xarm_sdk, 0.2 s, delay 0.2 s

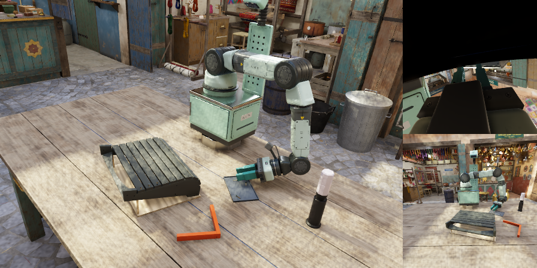R 191 271 36, 60 -72 -34, 77 64 0, 28. Camera 998 838 713, -63 -62 -47, -71 70 5
arm.set_servo_cartesian([190.9, 271.0, 35.6, -179.9, 70.1, 130.0])
arm.set_gripper_position(255)

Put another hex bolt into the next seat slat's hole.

arm.set_servo_cartesian([190.6, 270.7, 33.4, -179.8, 70.1, 132.3])
arm.set_gripper_position(111)
